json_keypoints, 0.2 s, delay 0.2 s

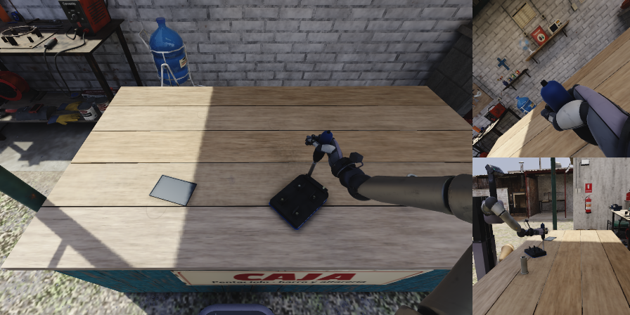R 586 -232 209, 51 86 2, 86 -50 -7, 0, tips 12 40 101, 17 37 103, 4 39 102, -10 41 100. Base. Head 0 50. Camera 127 -2 663, 64 0 -77, 0 -100 0
{"arm": {"points": [525.4, -335.1, 206.8, 577.6, -226.6, 209.5, 594.8, -236.7, 208.2], "thumb": [11.6, 39.9, 100.9], "index": [17.3, 37.5, 102.9], "middle": [3.7, 38.8, 102.2], "ring": [-10.1, 40.7, 99.8]}, "base": [0.0, 0.0, 0.000], "head": [-0.001, 0.871]}

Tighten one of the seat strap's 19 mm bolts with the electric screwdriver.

{"arm": {"points": [524.9, -334.9, 203.9, 577.0, -226.5, 206.8, 594.3, -236.6, 205.4], "thumb": [23.7, 63.0, 87.8], "index": [15.4, 15.2, 87.4], "middle": [4.1, 34.3, 99.4], "ring": [-10.1, 40.6, 99.8]}, "base": [0.0, 0.1, 0.000]}
